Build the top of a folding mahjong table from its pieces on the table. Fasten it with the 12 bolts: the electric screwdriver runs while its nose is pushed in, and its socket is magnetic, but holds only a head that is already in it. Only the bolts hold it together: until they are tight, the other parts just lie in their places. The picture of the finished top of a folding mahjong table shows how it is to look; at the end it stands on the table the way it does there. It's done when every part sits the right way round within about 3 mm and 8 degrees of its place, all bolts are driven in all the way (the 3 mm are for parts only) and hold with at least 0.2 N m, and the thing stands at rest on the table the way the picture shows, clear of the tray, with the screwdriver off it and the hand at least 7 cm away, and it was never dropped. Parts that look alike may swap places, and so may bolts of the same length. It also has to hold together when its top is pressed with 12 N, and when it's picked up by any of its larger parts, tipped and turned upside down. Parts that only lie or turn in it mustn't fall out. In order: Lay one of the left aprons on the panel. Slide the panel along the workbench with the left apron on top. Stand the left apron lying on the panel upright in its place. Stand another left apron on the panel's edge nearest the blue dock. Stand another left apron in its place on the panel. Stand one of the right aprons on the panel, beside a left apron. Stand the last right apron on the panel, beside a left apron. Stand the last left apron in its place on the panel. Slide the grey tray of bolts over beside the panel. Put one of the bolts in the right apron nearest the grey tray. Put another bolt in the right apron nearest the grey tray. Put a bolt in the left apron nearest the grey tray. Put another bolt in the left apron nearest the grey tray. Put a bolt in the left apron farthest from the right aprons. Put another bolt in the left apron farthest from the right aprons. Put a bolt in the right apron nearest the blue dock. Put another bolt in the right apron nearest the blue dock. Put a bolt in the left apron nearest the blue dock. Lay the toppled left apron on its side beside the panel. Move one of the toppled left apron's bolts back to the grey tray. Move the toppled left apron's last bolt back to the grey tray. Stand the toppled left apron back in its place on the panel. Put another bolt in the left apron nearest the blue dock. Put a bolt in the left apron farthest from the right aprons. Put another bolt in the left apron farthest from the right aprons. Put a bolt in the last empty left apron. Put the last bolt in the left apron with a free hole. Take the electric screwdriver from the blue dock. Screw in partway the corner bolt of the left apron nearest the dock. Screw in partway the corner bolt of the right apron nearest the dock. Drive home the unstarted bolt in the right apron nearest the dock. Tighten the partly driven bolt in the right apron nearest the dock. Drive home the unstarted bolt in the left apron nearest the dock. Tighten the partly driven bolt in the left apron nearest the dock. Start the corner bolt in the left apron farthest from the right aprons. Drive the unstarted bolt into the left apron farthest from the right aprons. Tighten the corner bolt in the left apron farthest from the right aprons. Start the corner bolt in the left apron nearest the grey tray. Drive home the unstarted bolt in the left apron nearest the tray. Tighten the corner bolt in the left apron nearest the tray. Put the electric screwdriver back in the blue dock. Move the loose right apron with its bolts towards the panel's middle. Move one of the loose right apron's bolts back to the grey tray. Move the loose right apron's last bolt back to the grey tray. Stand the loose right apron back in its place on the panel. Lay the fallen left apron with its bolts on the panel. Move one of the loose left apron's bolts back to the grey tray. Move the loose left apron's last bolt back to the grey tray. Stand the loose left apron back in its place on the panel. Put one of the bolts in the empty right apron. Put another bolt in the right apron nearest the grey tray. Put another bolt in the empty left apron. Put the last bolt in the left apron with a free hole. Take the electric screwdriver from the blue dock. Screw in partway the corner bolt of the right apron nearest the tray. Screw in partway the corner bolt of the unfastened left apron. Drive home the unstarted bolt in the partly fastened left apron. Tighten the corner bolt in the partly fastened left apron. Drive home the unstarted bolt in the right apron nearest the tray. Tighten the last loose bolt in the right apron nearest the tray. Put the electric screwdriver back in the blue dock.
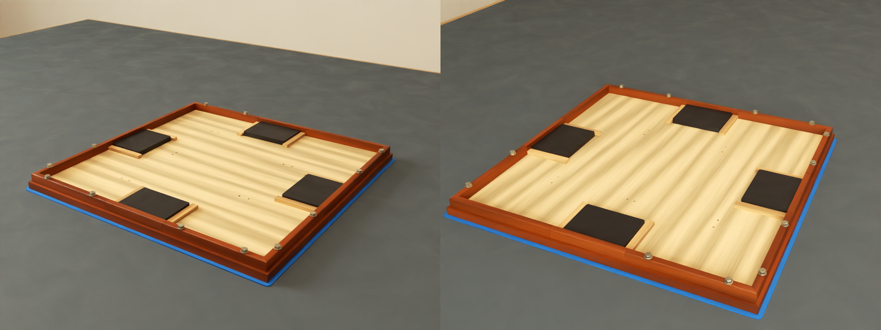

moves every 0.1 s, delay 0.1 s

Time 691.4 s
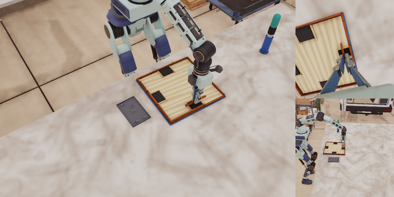C551 R554764461500600500551500414005e501648516

R535489507e519504502
R542497508
R542504508
R534510507
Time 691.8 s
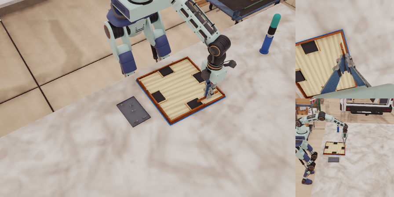C551 R569760465500600500551500414005e509649517

R522513505
R510512502
R503508501
hold
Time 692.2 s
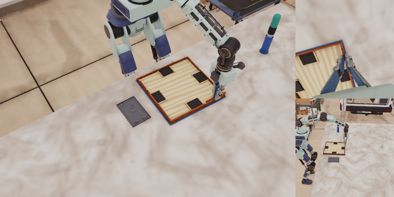C551 R577765466500600500551500414005e518654517

R500501500500499500500
hold
hold
hold
hold
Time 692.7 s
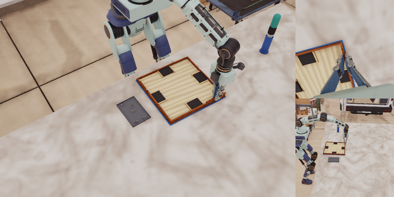C551 R577766466500600500552500414005e518655517

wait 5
R500501500
R500503500
R500505500
R500506501
R499506501
